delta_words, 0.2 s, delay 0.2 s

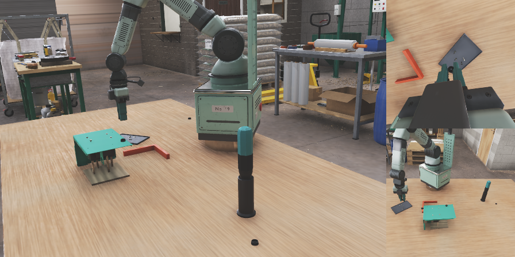R -306 367 1436, 0 100 0, -42 0 91, 15. Camera 479, -2 29 96, 100 5 0

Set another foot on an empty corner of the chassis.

R left 10 up 23 near 90 ccw 11 close 2
